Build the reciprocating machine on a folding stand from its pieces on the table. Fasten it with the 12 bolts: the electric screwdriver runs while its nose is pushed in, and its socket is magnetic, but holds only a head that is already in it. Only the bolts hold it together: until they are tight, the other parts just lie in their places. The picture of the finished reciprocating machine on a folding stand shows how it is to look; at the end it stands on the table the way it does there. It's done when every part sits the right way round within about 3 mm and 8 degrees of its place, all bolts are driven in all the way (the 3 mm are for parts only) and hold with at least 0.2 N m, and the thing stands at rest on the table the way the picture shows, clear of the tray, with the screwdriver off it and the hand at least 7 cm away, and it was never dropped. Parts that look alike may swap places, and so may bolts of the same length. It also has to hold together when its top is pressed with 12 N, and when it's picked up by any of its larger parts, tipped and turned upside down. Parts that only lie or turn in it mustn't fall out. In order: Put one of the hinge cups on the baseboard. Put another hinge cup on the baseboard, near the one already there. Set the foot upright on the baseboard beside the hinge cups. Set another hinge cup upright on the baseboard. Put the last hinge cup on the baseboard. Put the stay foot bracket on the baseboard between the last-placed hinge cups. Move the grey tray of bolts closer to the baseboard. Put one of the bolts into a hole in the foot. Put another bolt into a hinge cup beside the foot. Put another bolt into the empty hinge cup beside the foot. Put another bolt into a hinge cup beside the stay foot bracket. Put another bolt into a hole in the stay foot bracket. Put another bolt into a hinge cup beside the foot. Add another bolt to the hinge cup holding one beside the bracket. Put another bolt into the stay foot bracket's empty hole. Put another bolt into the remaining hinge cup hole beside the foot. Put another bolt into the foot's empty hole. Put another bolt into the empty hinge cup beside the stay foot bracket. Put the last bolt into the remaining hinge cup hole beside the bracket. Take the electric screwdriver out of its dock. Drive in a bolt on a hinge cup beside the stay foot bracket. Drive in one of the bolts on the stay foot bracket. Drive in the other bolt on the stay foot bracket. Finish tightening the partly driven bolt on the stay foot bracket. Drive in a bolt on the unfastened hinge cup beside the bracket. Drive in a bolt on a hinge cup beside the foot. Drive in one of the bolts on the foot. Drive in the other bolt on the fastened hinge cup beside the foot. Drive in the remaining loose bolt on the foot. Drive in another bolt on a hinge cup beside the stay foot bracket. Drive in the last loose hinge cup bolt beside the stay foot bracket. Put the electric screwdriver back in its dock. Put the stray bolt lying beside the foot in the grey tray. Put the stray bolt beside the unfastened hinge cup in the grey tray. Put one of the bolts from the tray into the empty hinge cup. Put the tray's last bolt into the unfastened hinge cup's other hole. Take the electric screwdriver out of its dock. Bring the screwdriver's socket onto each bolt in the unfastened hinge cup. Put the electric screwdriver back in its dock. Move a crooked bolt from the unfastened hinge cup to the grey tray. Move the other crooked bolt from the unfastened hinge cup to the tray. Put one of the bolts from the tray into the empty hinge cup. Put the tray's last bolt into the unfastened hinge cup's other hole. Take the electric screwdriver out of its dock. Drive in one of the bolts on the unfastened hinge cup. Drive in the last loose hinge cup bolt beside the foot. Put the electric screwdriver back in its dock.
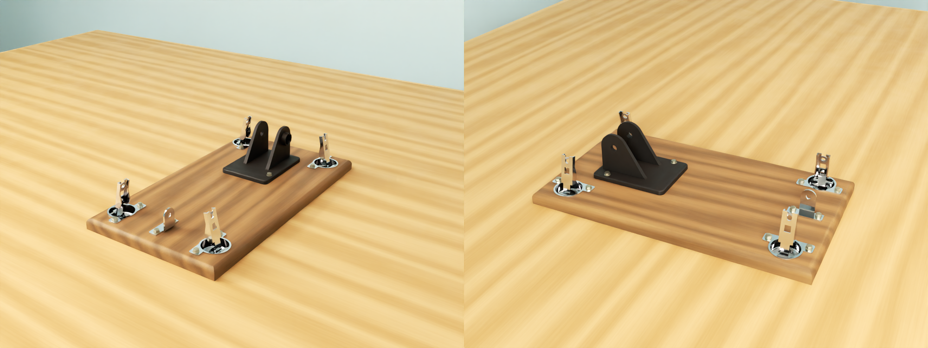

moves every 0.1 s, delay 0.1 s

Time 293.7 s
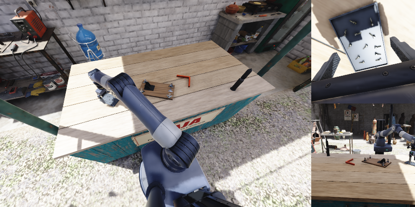C556 R404671382501600500458500409108e463582329

R501508499
R501508499
R501506499
R501504500
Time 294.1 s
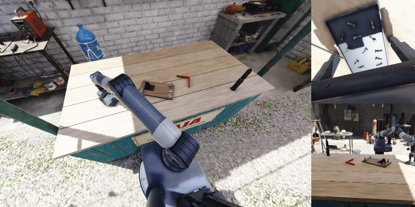C556 R404675381500600500458500409108e462584329

R501501500
hold
R501499499500500500494
hold
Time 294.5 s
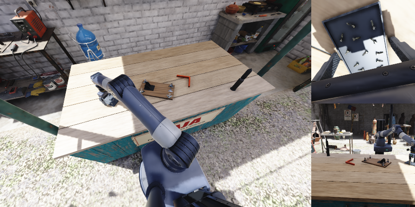C556 R404677381500600500458500409108e462585329

R501499499500500500494
R501498500500500500494
R501498500500500500494
R500499499500500500494
